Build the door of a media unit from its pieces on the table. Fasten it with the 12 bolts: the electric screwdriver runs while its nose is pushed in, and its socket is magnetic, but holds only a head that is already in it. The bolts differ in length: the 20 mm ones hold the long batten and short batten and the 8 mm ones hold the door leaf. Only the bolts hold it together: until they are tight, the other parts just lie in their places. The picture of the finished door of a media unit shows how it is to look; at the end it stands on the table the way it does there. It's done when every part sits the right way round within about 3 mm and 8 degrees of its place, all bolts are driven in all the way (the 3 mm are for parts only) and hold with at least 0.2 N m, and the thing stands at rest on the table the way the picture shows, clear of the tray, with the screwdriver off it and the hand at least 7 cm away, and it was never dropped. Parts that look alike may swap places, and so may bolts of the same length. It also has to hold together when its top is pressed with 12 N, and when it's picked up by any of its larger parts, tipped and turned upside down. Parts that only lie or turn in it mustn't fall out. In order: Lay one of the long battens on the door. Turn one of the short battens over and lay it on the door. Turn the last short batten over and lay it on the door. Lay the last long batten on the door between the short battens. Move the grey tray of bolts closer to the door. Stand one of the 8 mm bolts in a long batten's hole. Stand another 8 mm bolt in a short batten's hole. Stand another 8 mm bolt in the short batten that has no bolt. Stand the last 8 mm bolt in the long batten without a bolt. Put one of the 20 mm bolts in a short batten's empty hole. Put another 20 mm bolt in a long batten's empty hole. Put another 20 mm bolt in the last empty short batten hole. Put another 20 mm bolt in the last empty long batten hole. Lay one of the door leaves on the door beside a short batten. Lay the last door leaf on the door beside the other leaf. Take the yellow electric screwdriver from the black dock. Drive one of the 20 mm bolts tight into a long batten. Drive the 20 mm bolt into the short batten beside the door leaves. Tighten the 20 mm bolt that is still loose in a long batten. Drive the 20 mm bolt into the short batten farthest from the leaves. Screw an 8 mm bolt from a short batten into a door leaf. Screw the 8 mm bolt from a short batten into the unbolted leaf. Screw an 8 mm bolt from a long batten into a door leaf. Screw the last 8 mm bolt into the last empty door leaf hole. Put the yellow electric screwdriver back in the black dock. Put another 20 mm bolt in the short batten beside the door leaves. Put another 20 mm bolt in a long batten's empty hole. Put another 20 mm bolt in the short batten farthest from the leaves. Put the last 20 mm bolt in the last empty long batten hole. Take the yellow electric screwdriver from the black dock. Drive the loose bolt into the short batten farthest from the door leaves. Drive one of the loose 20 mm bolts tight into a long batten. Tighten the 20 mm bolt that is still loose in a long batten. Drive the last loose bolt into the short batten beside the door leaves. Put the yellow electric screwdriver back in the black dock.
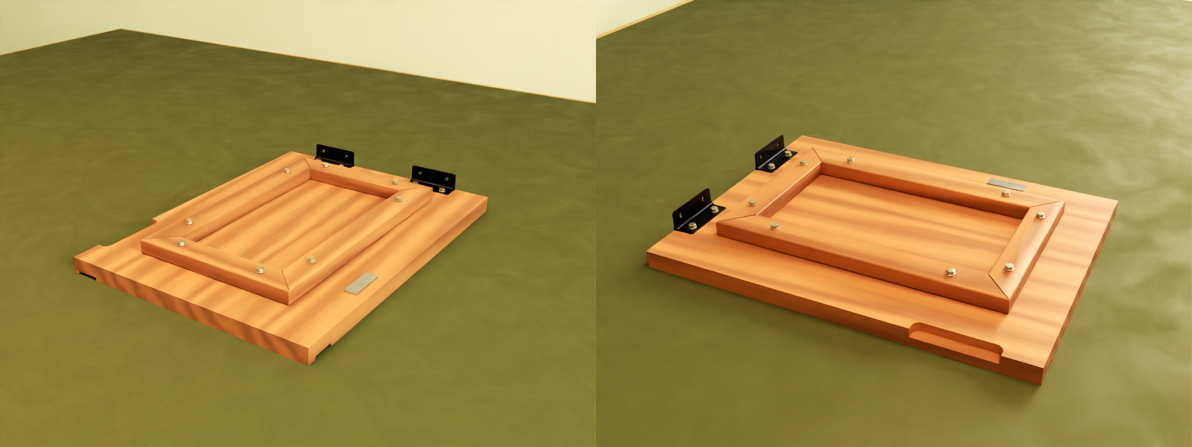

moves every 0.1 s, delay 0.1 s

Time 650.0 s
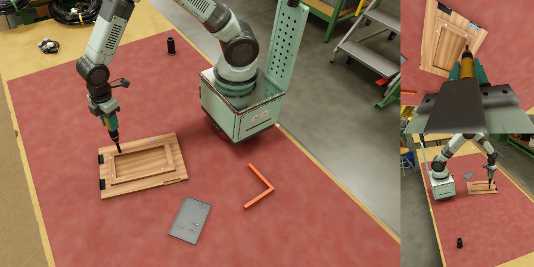C550 R419690420498600500421499561032e466573454

hold
hold
hold
hold
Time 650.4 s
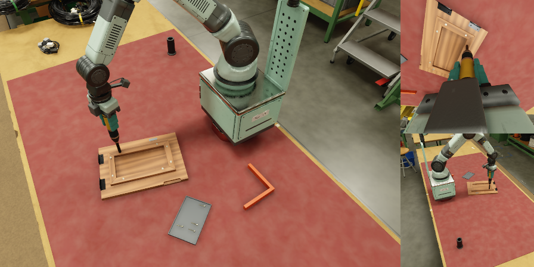C550 R419690420499600500421499561032e466573454

hold
hold
R501504501
hold
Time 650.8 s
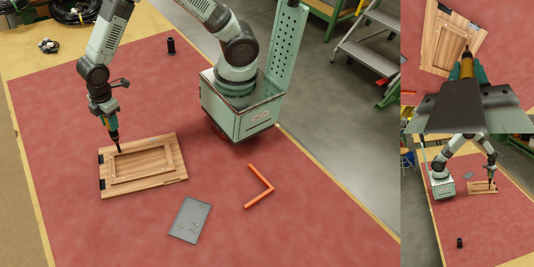C550 R419690420499600500421499561032e466573454

hold
R501502500500499499500
R501497500500496499500
R501490501500495500500
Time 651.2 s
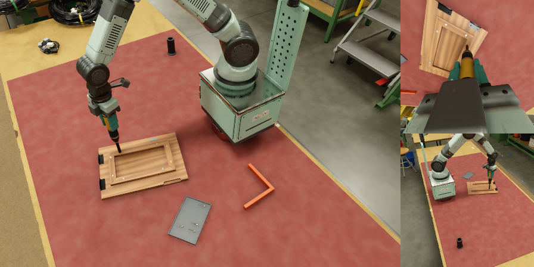C550 R419690420499600499421499561032e466573454

R501485501500499500500
R498481498500502499500
R493487489500503499500
R489493482
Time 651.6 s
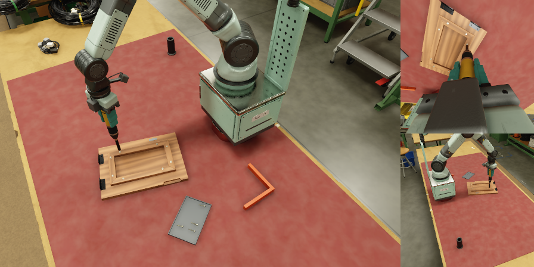C550 R419685420499600499419500559032e468571455

R487497477501501499500
R488499479
R493503486500501500500
R497506494
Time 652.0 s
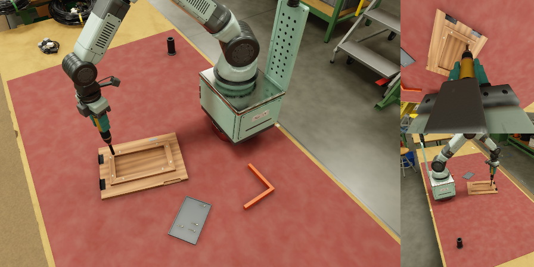C550 R414684412500600500420500561032e465575451

hold
hold
R500499500
hold
hold
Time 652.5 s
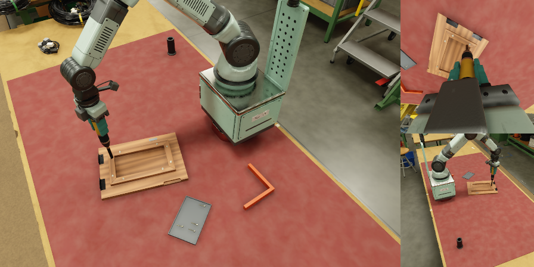C550 R413685411500600500421500561032e464576450

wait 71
R497499503
R493500506
R492501507
R496502503
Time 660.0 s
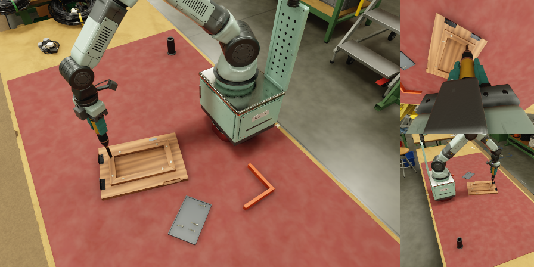C550 R411686412500600500421500561032e463577451

R499501501
R500501500
R500501500
R500501500
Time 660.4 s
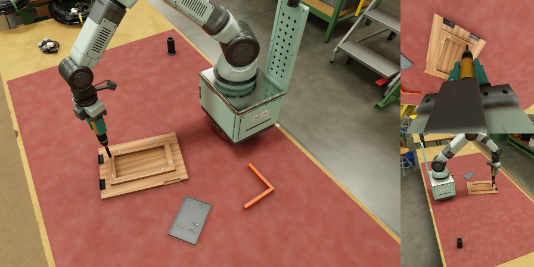C550 R411687413500600500421500561032e462577450

R500501500
R500501500
R500501500
R500501500
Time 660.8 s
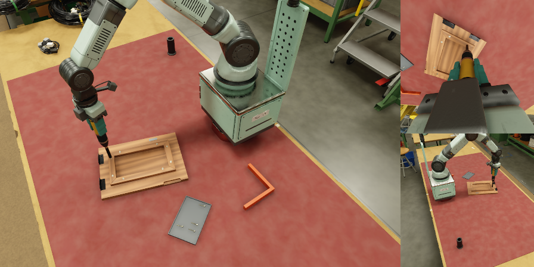C550 R411687413500600500421500561032e462578450

R500501500
hold
hold
hold
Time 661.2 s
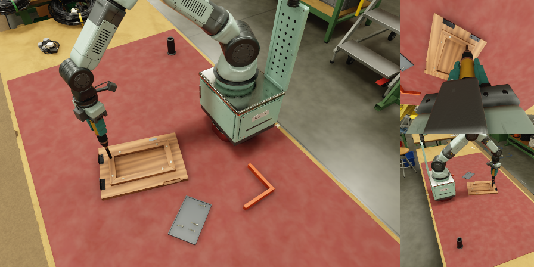C550 R411688412500600500421500561032e462578450

hold
Re504498491
hold
hold
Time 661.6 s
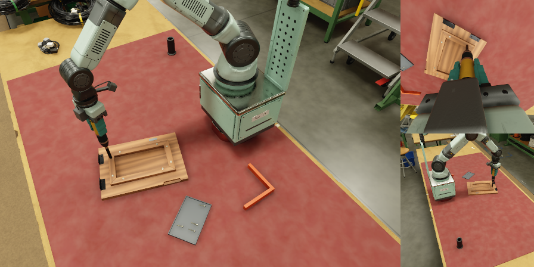C550 R411688412500600500421500561032e462578449

R500502500
R500503500
hold
R500503500
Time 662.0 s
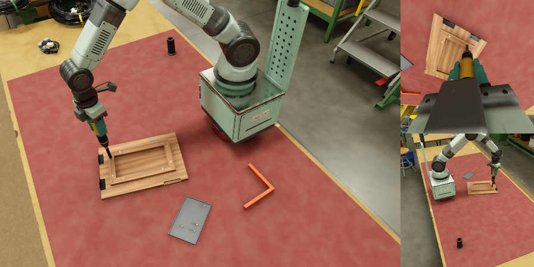C550 R411688412500600500421500561032e463578448

hold
R500503500
R500503500
R500504500
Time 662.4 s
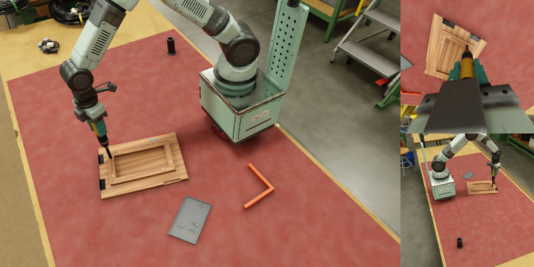C550 R411688412500600500421500561032e463578448

hold
hold
hold
hold
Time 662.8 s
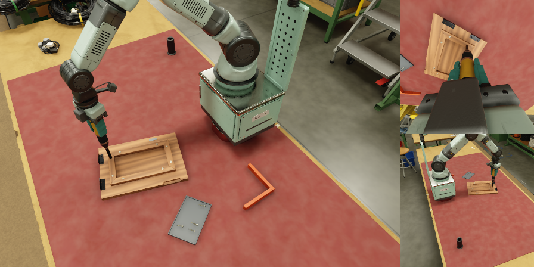C550 R411689412500600500421500561032e463578448

R500504501
hold
hold
hold
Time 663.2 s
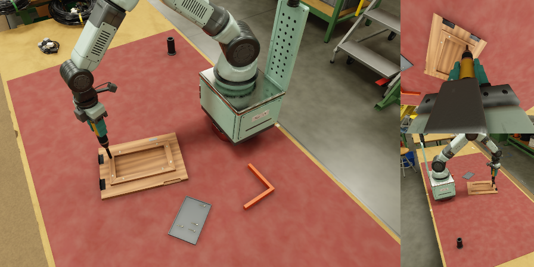C550 R411689413500600500421501561032e462578448

R500504500
hold
hold
hold
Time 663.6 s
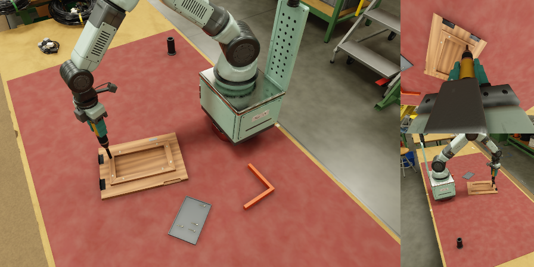C550 R411689412501600500421501561032e462578448

hold
hold
hold
hold
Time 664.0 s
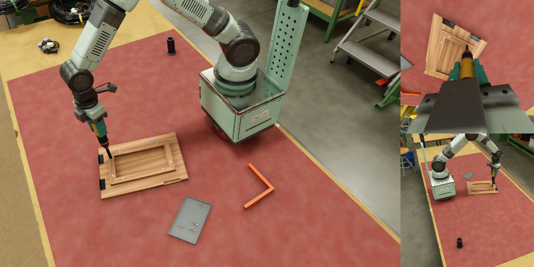C550 R411689412500600500421501561032e462578448

hold
hold
Re504499488
hold
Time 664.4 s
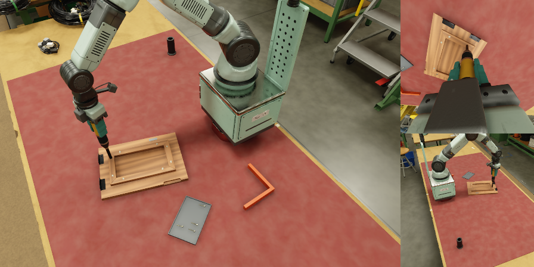C550 R411689413501600500421501561032e462578448

hold
hold
hold
R500504501
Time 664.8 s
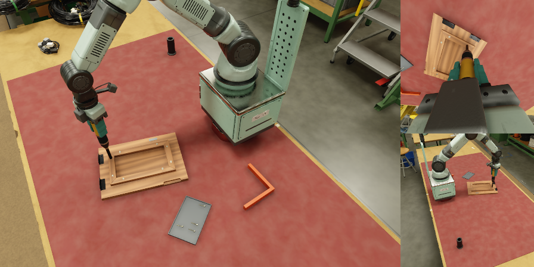C550 R411689412500600500421500561032e464578445

hold
hold
R500503500
hold
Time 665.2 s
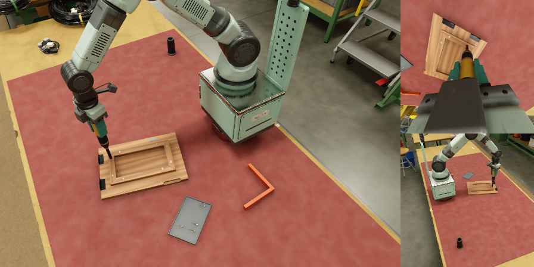C550 R411689412500600500421500561032e463578445

R500504500
hold
hold
hold
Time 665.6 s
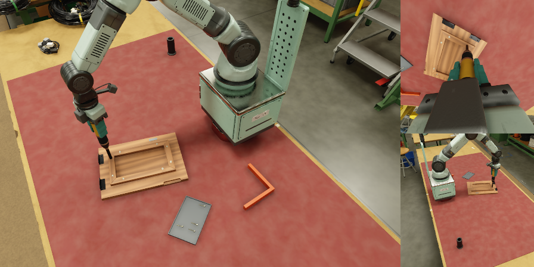C550 R411690412500600500421500561032e463578445

hold
R500504501
hold
hold
